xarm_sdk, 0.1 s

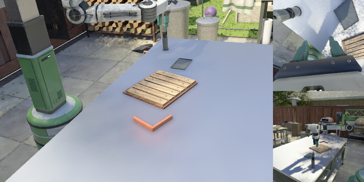R 618 465 991, -4 -6 -100, 85 -53 0, 62. Base. Camera 1344 -1214 1559, -44 75 -50, 89 45 -10
arm.set_servo_cartesian([617.5, 465.2, 991.2, -179.9, 4.1, 58.0])
arm.set_gripper_position(560)
base.move(0.0, 0.0, 0.0)

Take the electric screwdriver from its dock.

arm.set_servo_cartesian([599.1, 517.2, 991.9, -180.0, 2.0, 68.7])
base.move(0.0, -0.2, 0.0)
